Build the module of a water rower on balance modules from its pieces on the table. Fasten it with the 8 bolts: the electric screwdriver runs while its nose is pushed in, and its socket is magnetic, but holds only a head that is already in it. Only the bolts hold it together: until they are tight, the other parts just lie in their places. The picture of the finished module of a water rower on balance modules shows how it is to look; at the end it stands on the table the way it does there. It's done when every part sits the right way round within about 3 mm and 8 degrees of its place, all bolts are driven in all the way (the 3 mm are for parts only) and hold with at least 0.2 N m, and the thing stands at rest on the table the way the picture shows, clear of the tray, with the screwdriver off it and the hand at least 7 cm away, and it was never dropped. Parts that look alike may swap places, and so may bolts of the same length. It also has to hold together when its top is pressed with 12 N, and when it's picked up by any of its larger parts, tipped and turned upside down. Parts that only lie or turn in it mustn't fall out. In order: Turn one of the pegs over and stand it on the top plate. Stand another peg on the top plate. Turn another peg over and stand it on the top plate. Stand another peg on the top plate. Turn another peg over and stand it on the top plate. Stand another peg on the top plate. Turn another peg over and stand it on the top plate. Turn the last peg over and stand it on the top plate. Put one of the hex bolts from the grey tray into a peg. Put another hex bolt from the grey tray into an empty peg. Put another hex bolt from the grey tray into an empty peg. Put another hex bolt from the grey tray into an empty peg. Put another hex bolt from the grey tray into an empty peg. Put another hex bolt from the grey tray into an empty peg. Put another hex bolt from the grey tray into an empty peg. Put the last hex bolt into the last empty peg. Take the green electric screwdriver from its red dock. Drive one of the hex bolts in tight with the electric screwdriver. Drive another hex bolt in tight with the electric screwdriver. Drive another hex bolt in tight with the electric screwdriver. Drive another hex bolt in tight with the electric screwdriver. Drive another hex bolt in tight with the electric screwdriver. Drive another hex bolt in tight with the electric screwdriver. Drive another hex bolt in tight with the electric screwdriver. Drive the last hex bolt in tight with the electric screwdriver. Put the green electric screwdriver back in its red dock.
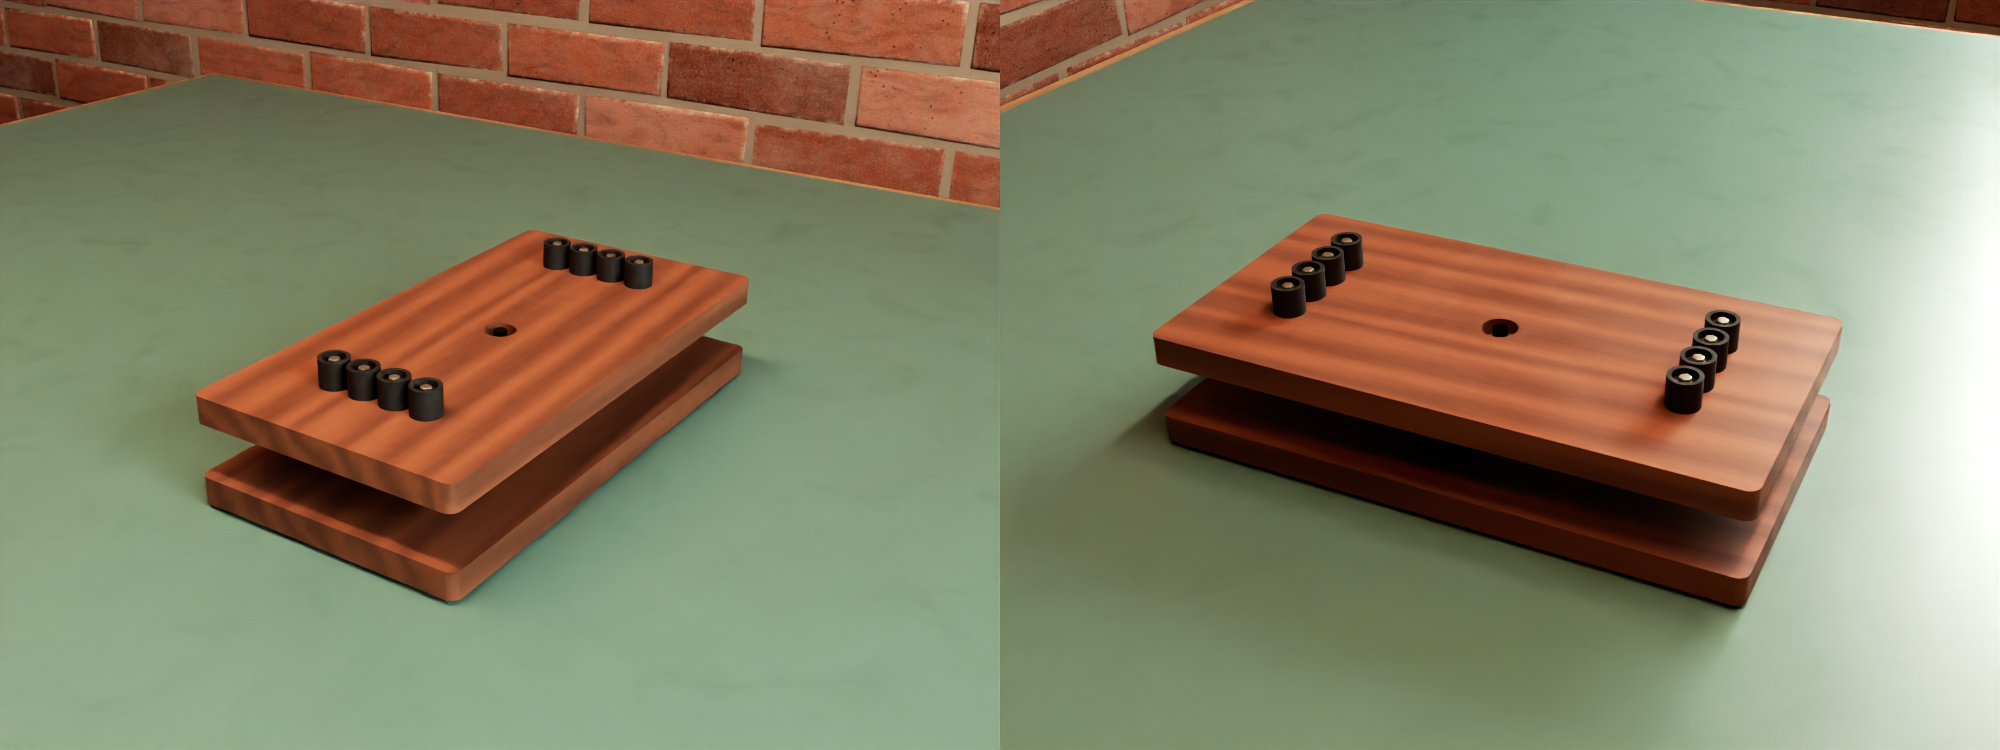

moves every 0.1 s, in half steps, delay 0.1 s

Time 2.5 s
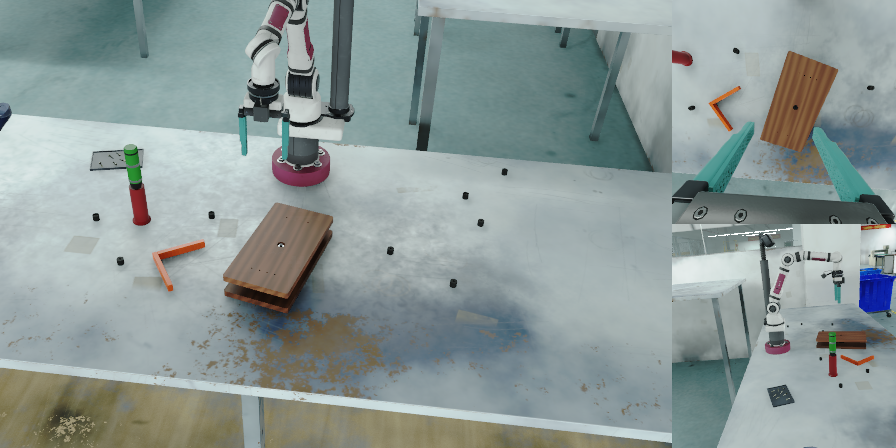C538 R466727594502600499600498493080

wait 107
R502500500500500500460
R506506500500496500460
R516512501500492500460
R532522501502486500460
R546532504502480500467
R560542504502472498500
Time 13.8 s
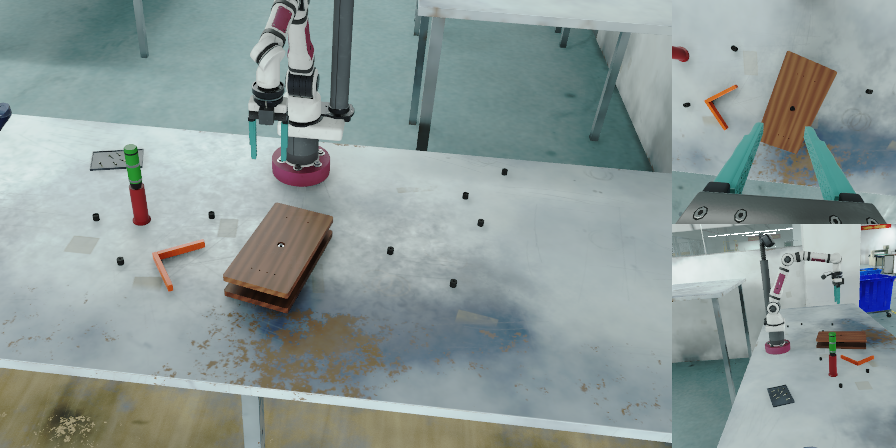C538 R470729594502600500600498498049

R572550505502466498500
R578552505502464498500
R580552503502462498500
R580552499502462498500
R580554497500462498500
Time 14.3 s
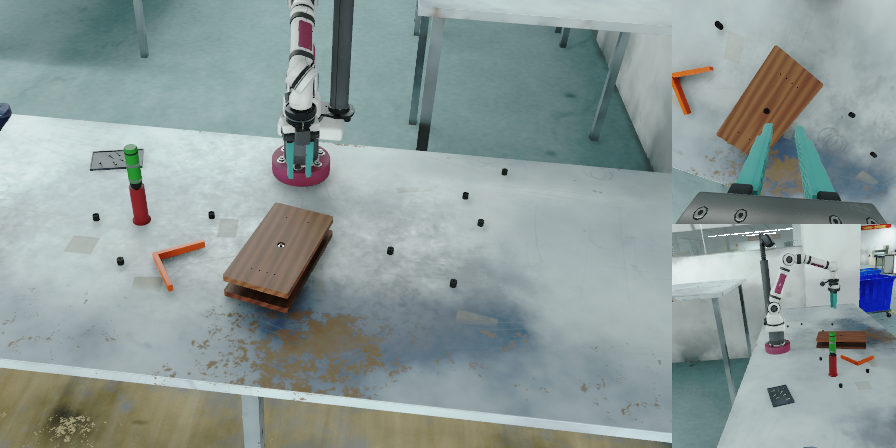C538 R488742595502600503596498528030

R580554499500462498500
R578552503500462498500
R578554505500462498500
R578558507500462496500
R578558507498462496500
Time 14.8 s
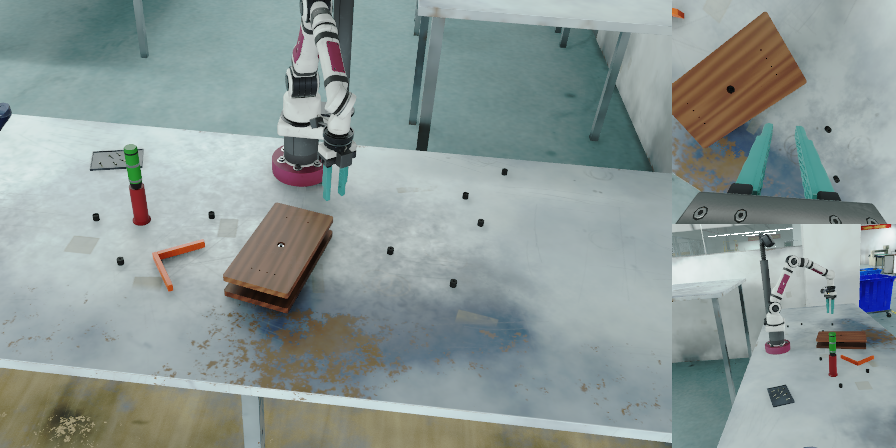C538 R508756594500600504581497558030

R578556507498464496500
R578554507498464498500
R580554505498464498500
R582554507498462496500
R580554509498464496500
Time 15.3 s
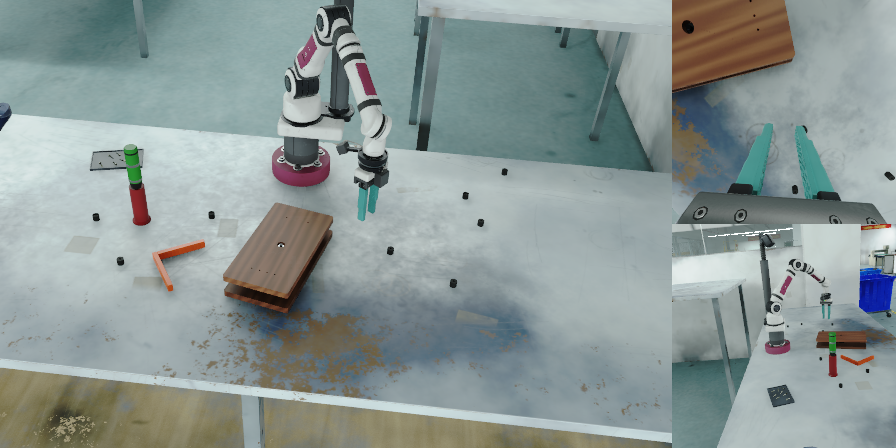C538 R527769595500600504560497580030

R570548509496468496500
R558540506496472496500
R542528502498480496500
R526518499498488498500
R512508498
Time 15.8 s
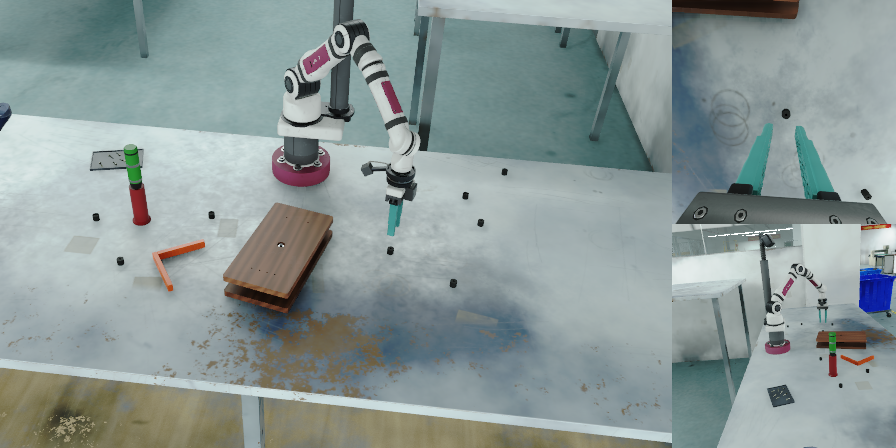C538 R546782597500600503534497594030

R504502498500498498500
R502500500
hold
hold
hold
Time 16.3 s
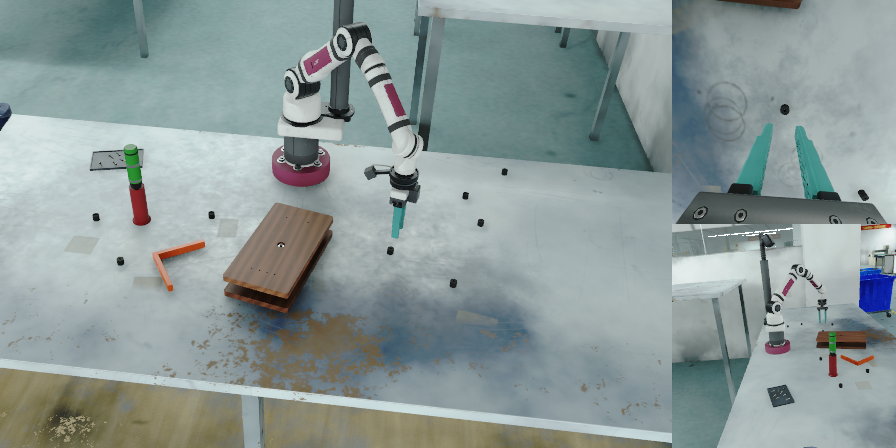C538 R548783596501600502531497595030

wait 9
R500502500500496506500
R500504500502492512500
R500508502503486524500
R500512504503478534500
R500516506504470544500
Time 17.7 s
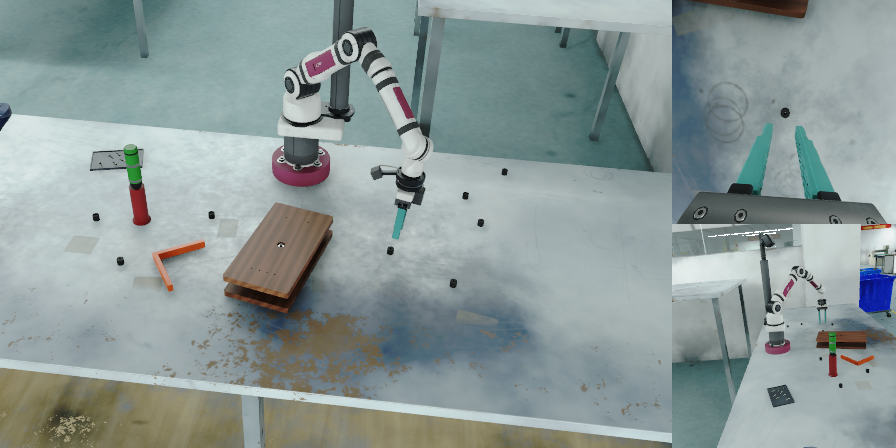C538 R548784596492600504526499597030

R500518506506466550500
R500518504504466554500
R498518502502466554500
R498516502502468550500
R498512504502474542500
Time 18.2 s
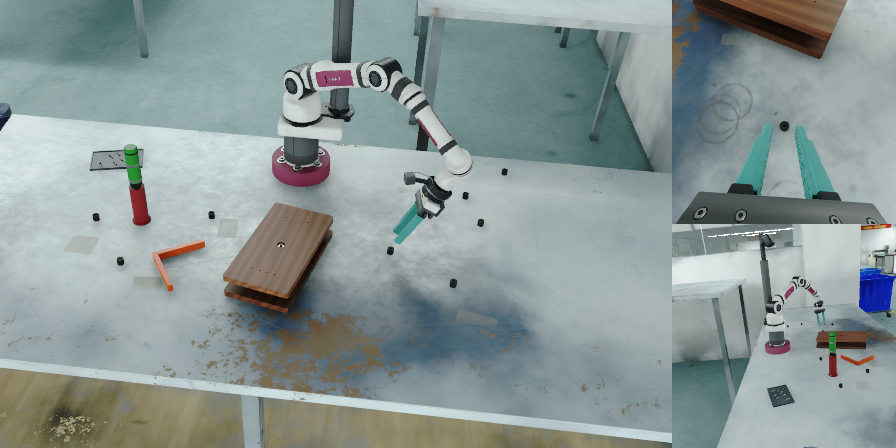C538 R547788597445584498494499600030

R500508502501482530500
R500506500501488520500
hold
R500502500500496502500
hold
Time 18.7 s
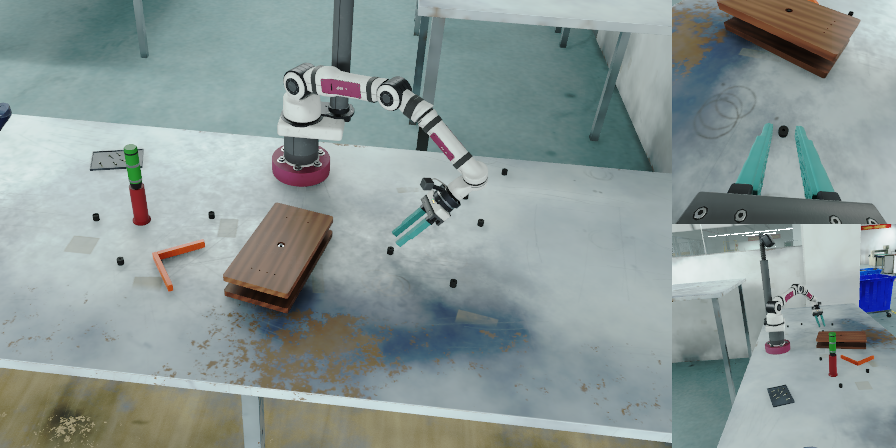C538 R547789597430571491483495598030

hold
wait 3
R498502500
R496506500
R494512500
R492520500
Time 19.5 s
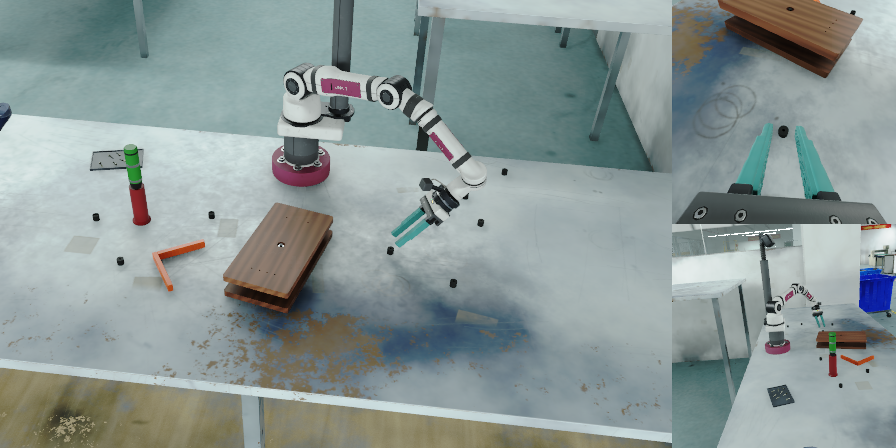C538 R547790597430571490482496598030

R490528500
R490530498
R492528500
R496524500500500500500
R498516500
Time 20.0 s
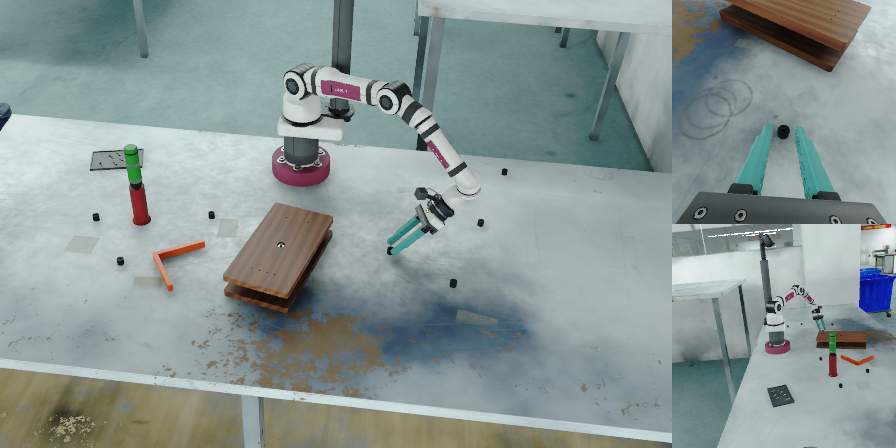C538 R545797597430571491482495598030

R500508498
R500504500
hold
R500500500500500500482
hold
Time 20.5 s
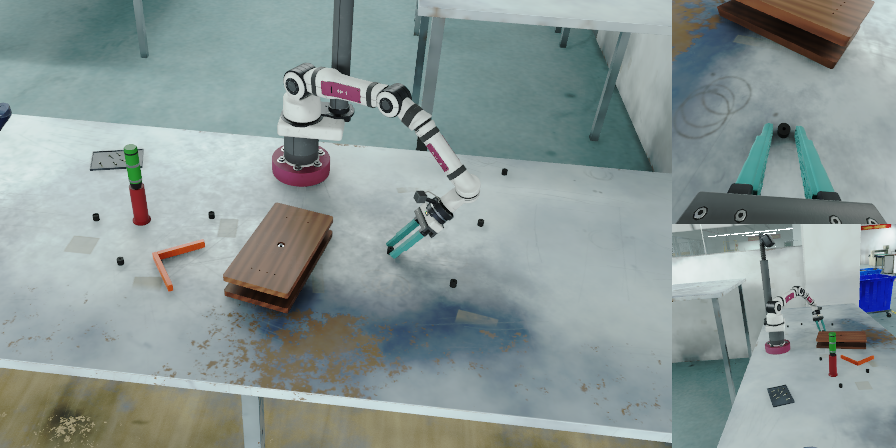C538 R545798597430571490482496598030

hold
hold
hold
R500500500500500500494
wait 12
R500496500
R500492500
R494484500502500498500
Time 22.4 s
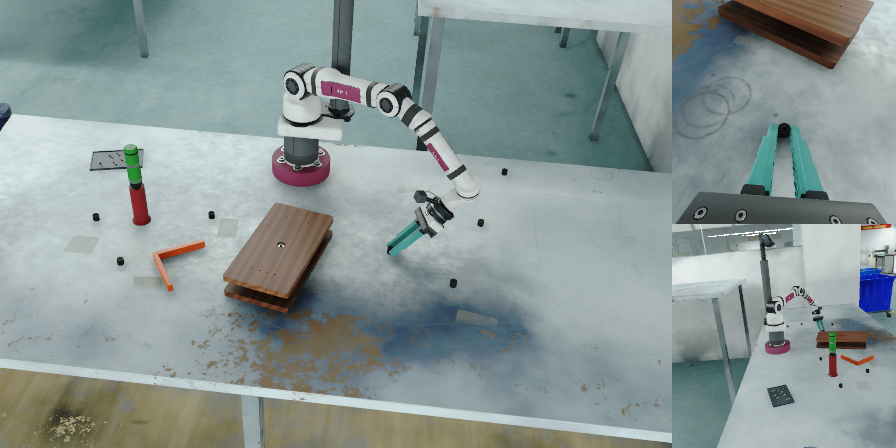C538 R545798597430571490482496598017

R486474495504502490500
R474466487507506480500
R459466478511510468500
R443468472514512454500
R429472467516512445500
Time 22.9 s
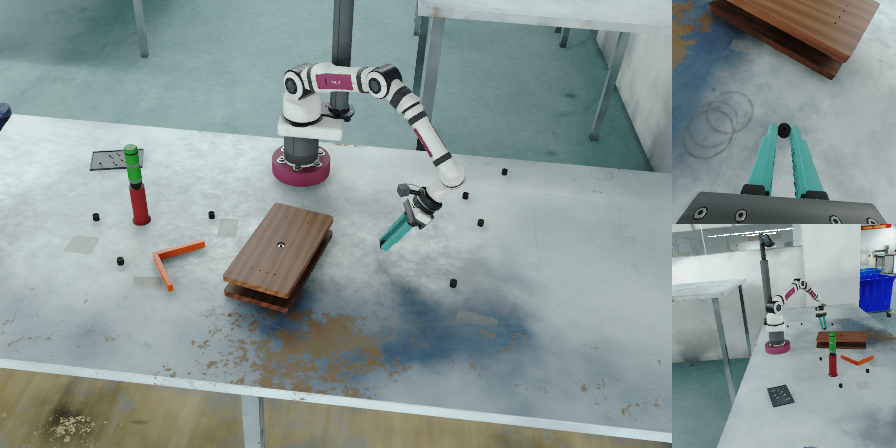C538 R538792594444583498485492599017

R423474465514512438500
R423472467510514436500
R423468471506514434500
R421464473504514434500
R419464473500514436500
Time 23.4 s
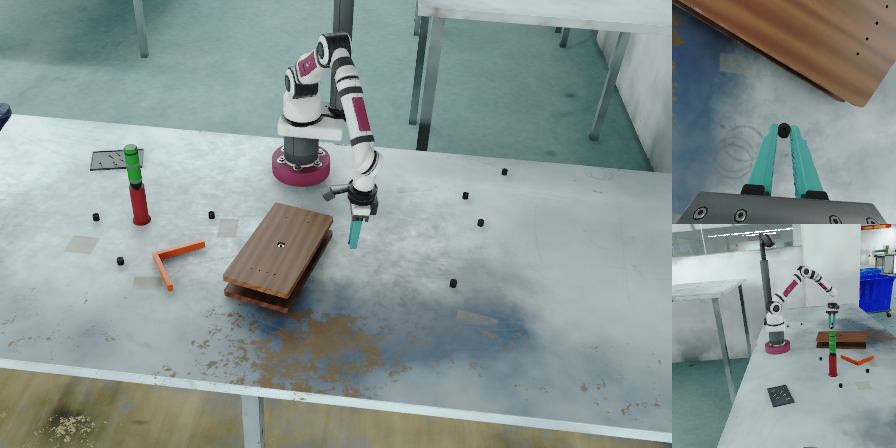C538 R518785586499599510491490599017

R419470473496516436500
R417476473492516436500
R415482475490516438500
R421490479488514444500
R437504484490512456500
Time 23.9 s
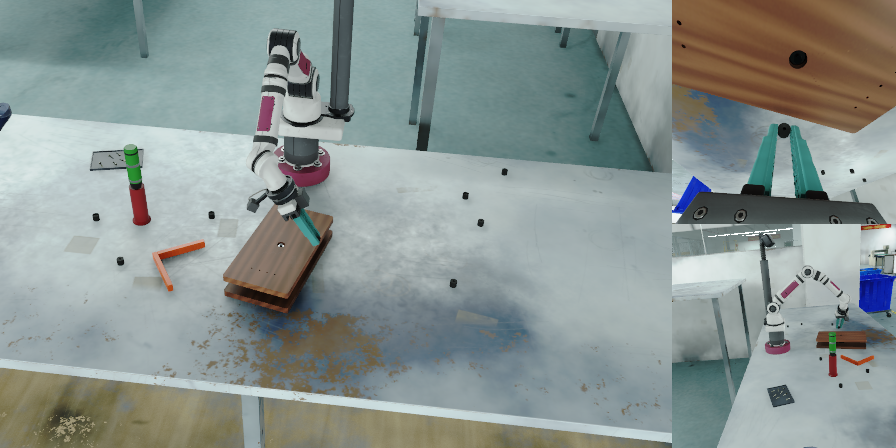C538 R498778580554584502501497600017

R456514490491510470500
R474520497495506482500
R486520501496504492500
R494516502
R498512502500500500500
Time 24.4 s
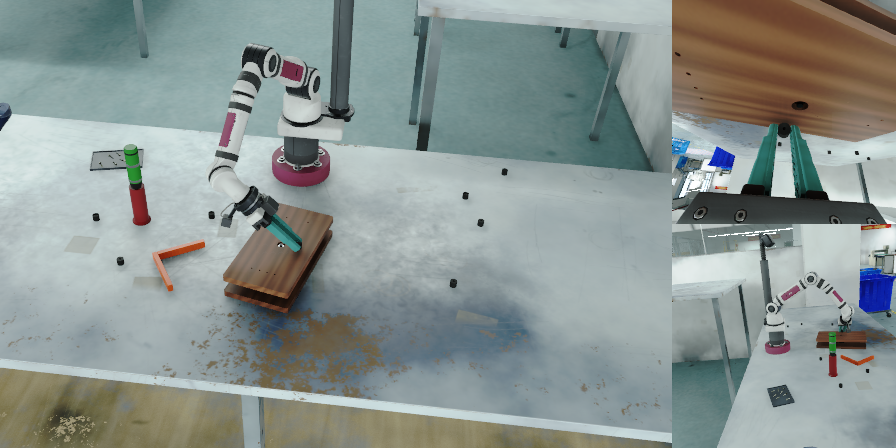C538 R489782578570571494508501600017

hold
R500504502
hold
hold
hold
hold
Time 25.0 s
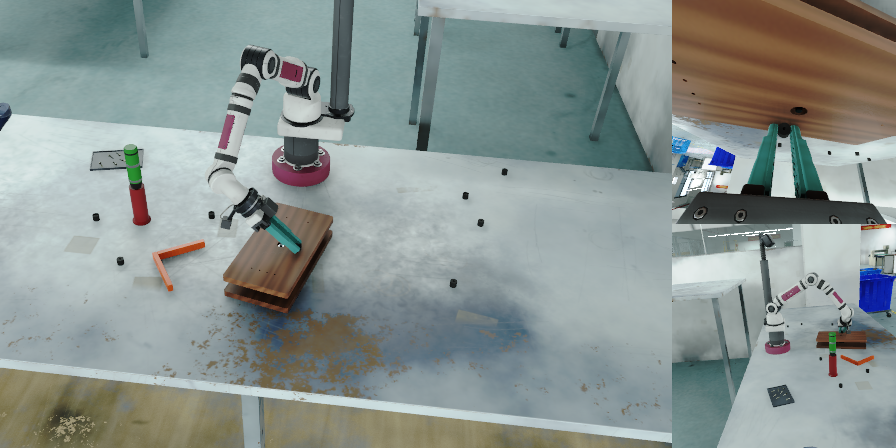C538 R489783579571571494508501600017

hold
R500502502502500502514
hold
hold
R502500500500498500500
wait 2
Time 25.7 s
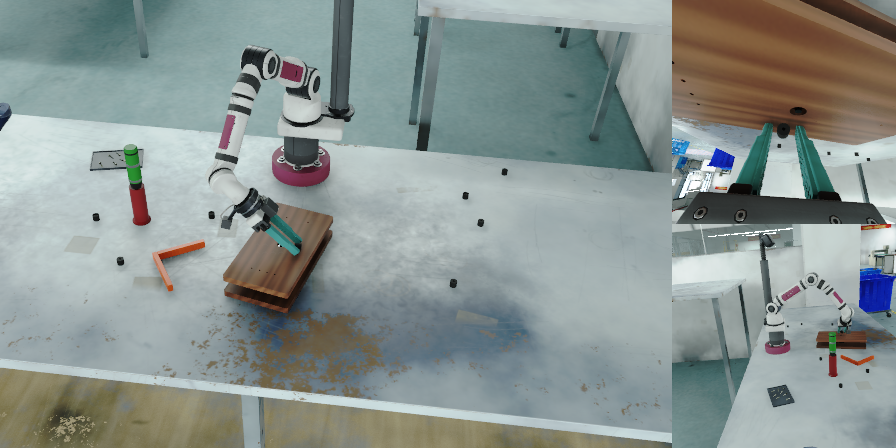C538 R489783579570571494507501600031

R500500500500500502500
R498498500500500506500
R500496498501500514500
R500496498505500528500
R502498500506500542500
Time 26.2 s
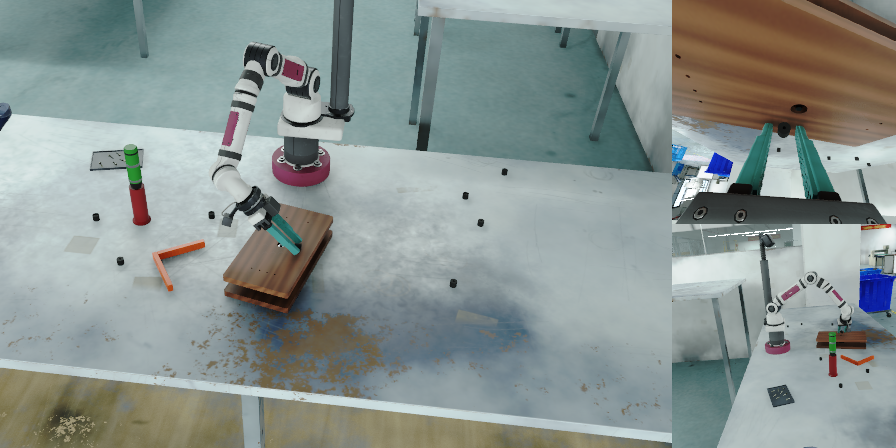C538 R489783579565576495507501600031

R500500502506500554500
R500500502508500562500
R498498502508500566500
R498498502508500566500
R498498502508500566500
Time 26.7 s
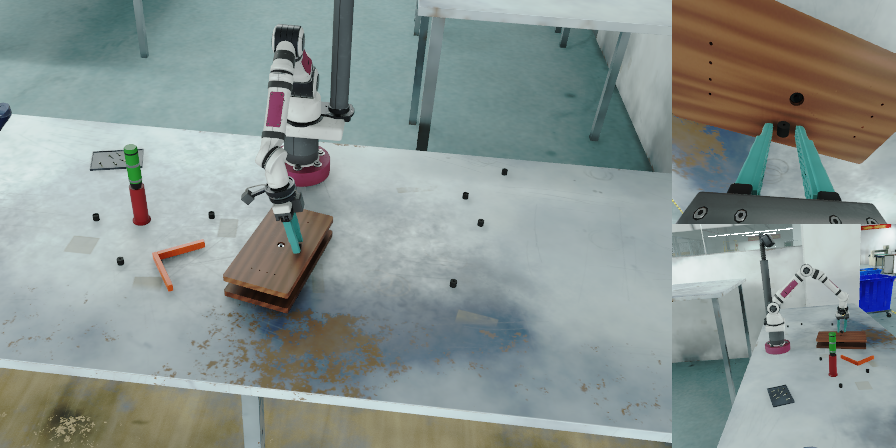C538 R488783579519598500507498600031

R498500502510500568500
R498500502510500568500
R498500500508500568500
R496500500508500568500
R496500500508500568500
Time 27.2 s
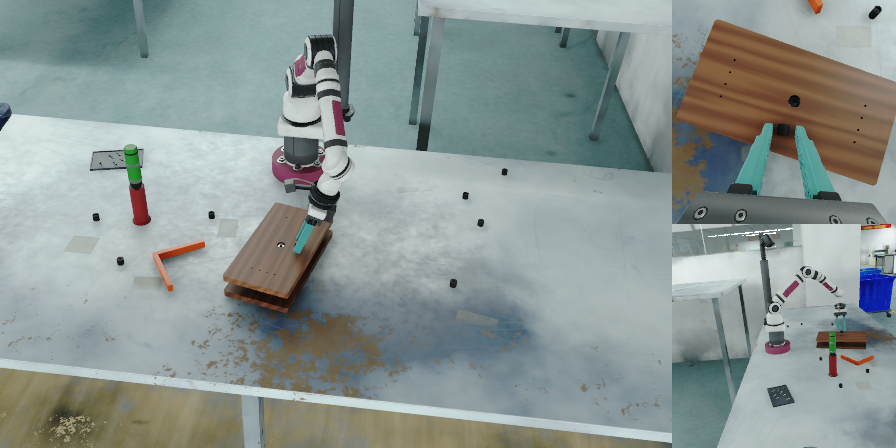C538 R486782579461592507508496600031

R498500502508500568500
R498500502508500566500
R498502502506502558500
R498504502504502548500
R496504504505500534500
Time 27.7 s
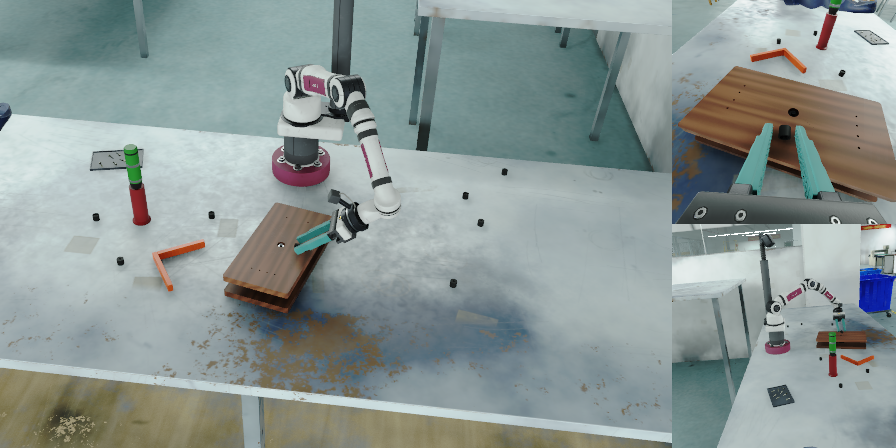C538 R485780579418556512511496599031

R496502504505500522500
hold
R500500502500500504500
hold
hold
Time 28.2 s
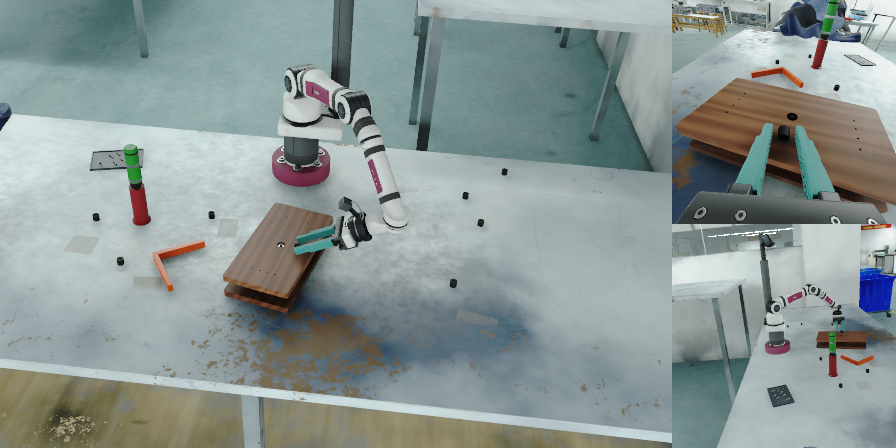C538 R485780579411544512512496599031

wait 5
R500502500
hold
R500502500
R500504500
hold
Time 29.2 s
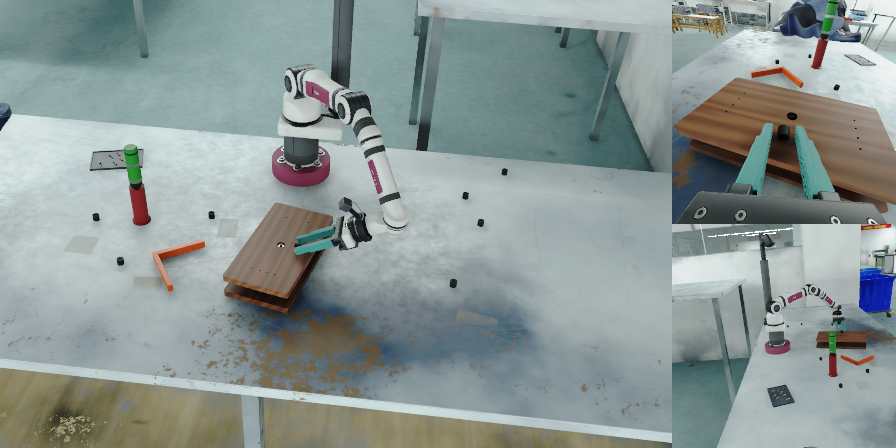C538 R485780579411544512512496599031

R500504500
hold
R500500500500500500482
hold
hold
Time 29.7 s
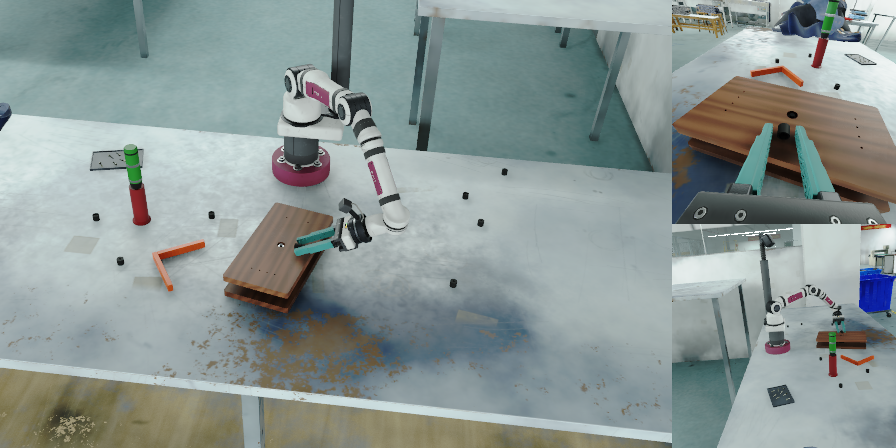C538 R485781579411544513512496599031

hold
R500500500500500500493
hold
hold
R500500500500500500504
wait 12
R500498500
R500492500
R500486502500500496500
R500482506500502488500
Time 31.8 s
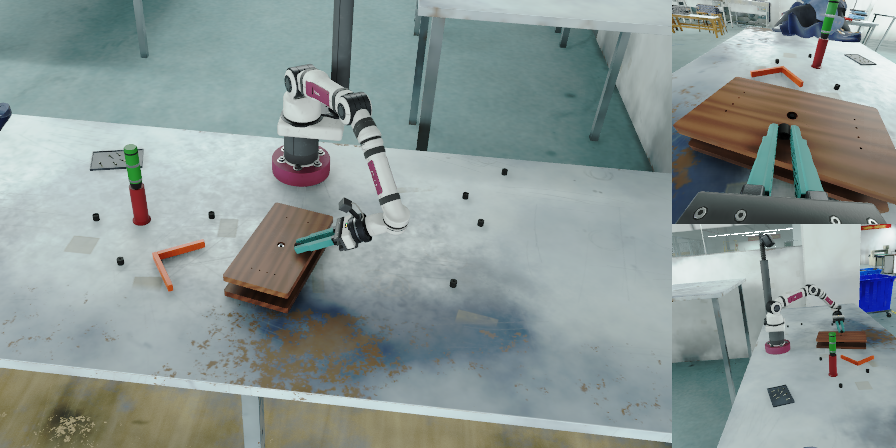C538 R485780579411544512512496599017

R502480512499504478500
R503480522497506466500
R503484528496508452500
R503490530496510442500
R507492532494510438500
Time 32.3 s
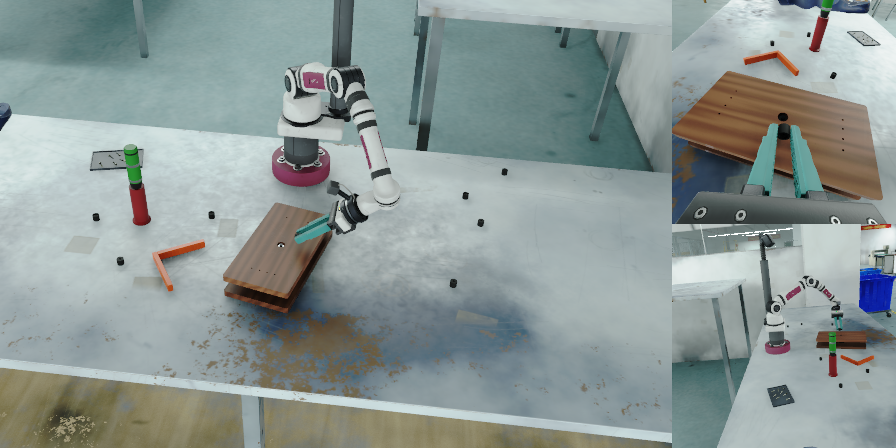C538 R485776584425565514513495599017

R509494534492510436500
R509496534490510436500
R509496534490510436500
R511498534488510436500
R511500534486510437500
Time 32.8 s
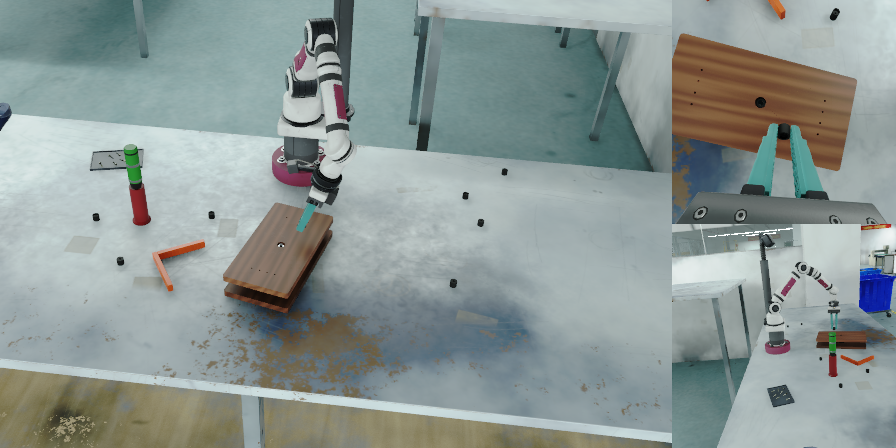C538 R488777593472595512518493598017

R511500536482512439500
R511498538480512441500
R511498534482512445500
R511498528484512453500
R507498520487510466500
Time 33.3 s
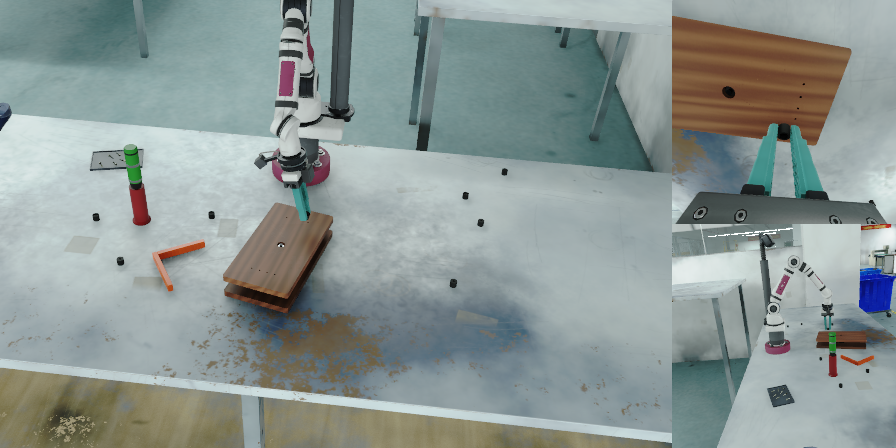C538 R492777602525597496525498597017

R503498514491506478500
R504498508494502488500
hold
hold
hold
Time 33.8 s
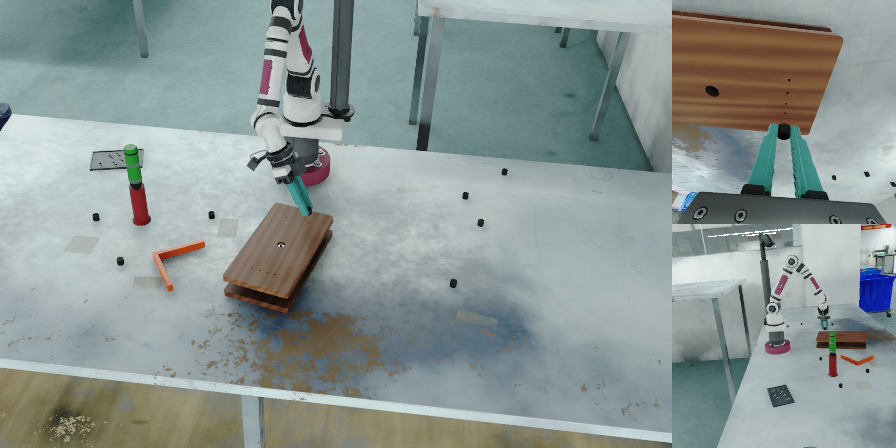C538 R493777606542590487530500595017

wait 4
R500502500
R500506500
R500510500
R500514500
R500520500500502500500
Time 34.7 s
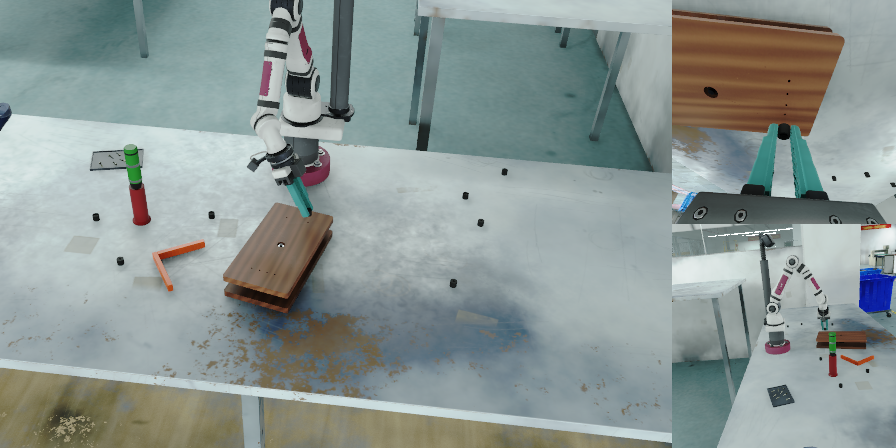C538 R493778606542590487530500595017

R500524498
R500524500
R500518500500500500500
R500512500
R500506500
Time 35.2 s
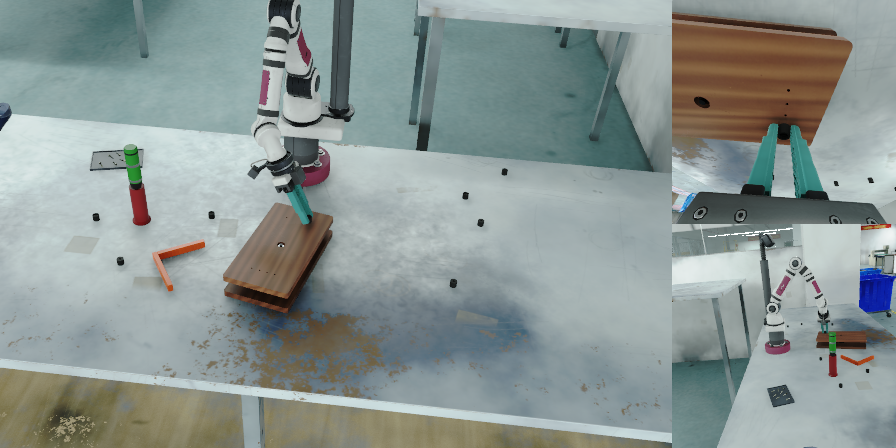C538 R493783606542590487530499595017

R500504500
hold
hold
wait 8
R500504500500500500515
R500504500500500500510
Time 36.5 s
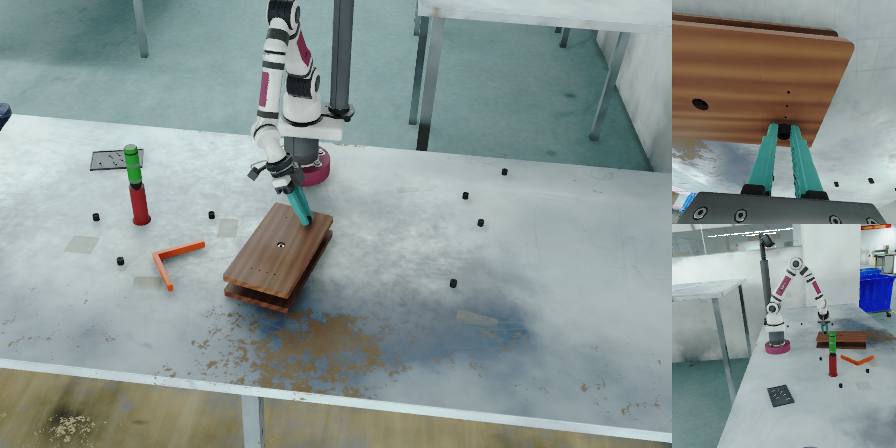C538 R493784606543590487530499595017

hold
hold
R500500500
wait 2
R500496500
R500492500
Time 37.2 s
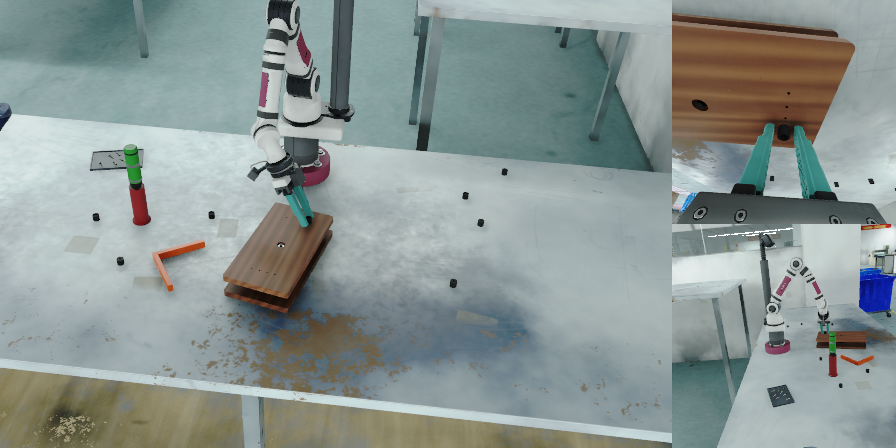C538 R493784606542590487531499595027

R500482500
R496474500
R484470503502500504500
R470472509504500506500
R451482518504500510500
